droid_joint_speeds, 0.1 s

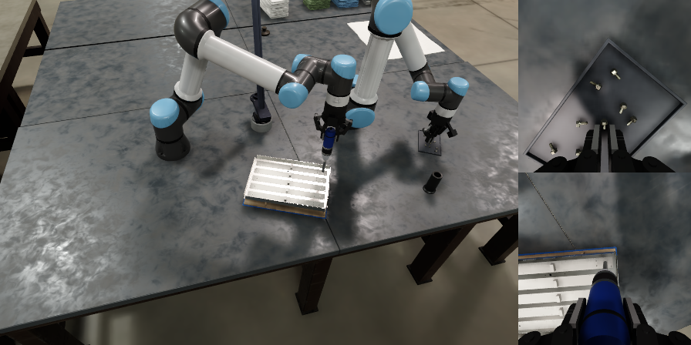R joints 50 22 80 104 91 -100, 379 157 234, 2 -1 -100, 50 86 0, 38. L joints -70 2 142 143 92 116, 298 702 28, -3 -1 -100, 11 -99 0, 7. Camera 1227 -321 1076, -65 16 -74, 24 97 0

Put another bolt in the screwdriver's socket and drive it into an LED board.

[-0.02, 0.01, -0.01, 0.00, 0.00, -0.02, 1.00, 0.00, 0.00, 0.00, 0.00, 0.00, 0.00, 0.91]
